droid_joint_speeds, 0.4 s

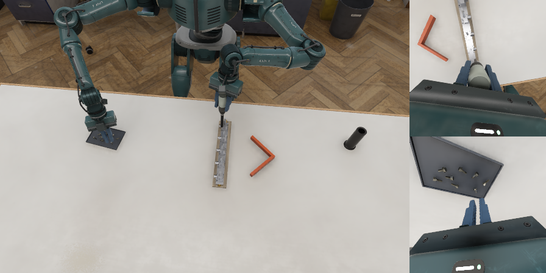R joints 89 55 -115 86 86 -45 10, 547 -334 51, 30 11 -95, -39 92 -2, 9. L joints 74 42 -70 118 71 -94 50, 440 129 200, 24 -9 -97, -37 -93 0, 32. Torso joints 380. Base. Camera 1078 169 1035, -51 -9 -86, -12 99 -3

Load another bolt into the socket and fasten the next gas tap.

[-0.06, -0.03, 0.02, -0.08, 0.07, 0.02, -0.05, 0.91, 0.00, 0.00, 0.00, 0.00, 0.00, 0.00, 0.00, 1.00, 0.000, 0.000, 0.000, 0.000]
